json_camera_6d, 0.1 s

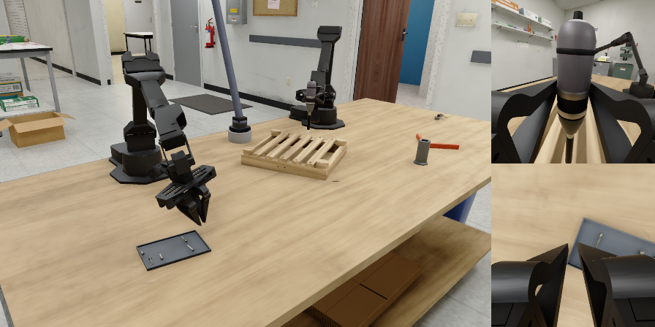R -106 129 873, 23 89 40, -61 45 -65, 12. L 249 -252 1452, -33 25 -91, -94 -13 31, 35. Camera 512, 0 -93 -37
{"right": {"position": [-0.106, 0.129, 0.873], "rotation": [0.762, 0.096, -0.641, -0.606, 0.455, -0.652], "gripper": 0.012}, "left": {"position": [0.249, -0.252, 1.452], "rotation": [0.039, -0.961, -0.275, -0.943, -0.126, 0.307], "gripper": 0.035}}

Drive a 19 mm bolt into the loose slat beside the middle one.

{"right": {"position": [-0.143, 0.147, 0.853], "rotation": [0.696, 0.204, -0.689, -0.708, 0.358, -0.609], "gripper": 0.012}, "left": {"position": [0.250, -0.252, 1.452], "rotation": [0.039, -0.961, -0.275, -0.944, -0.125, 0.305], "gripper": 0.025}}
